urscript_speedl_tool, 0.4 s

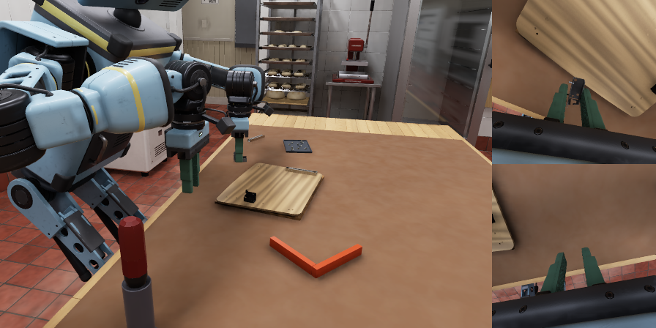R -108 300 691, 0 100 0, -23 0 -97, 26. L -15 349 1010, 0 100 0, 5 0 -100, 21. Base. Camera 426, 1 35 94, 100 -2 0

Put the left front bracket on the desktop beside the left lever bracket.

speedl(in_tool([0.000, 0.000, 0.000, 0.00, 0.00, 0.00]), a=5) # right
rq_move(195) # right
speedl(in_tool([-0.034, 0.226, -0.004, 0.01, 0.02, 0.66]), a=5) # left
rq_move(213) # left
set_base([0.000, 0.000, 0.000])
